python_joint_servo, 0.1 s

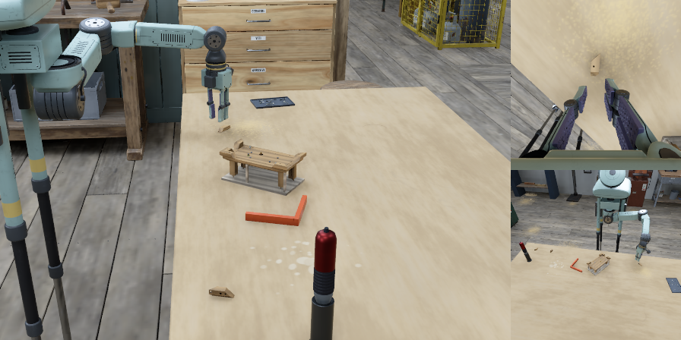R joints -88 104 93 94 76 86 -60, 638 348 71, 0 0 -100, 81 -58 0, 30. Torso joints 587. Base. Camera 621 -1646 760, 6 91 -41, 100 -7 0
arm.servo_j([-1.527, 1.813, 1.619, 1.634, 1.328, 1.507, -1.044])
arm.gripper.move(0.030)
torso.move(0.587)
base.move(0.000, 0.000, 0.000)

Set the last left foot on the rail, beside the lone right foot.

arm.servo_j([-1.524, 1.808, 1.624, 1.625, 1.334, 1.504, -1.035])
arm.gripper.move(0.027)
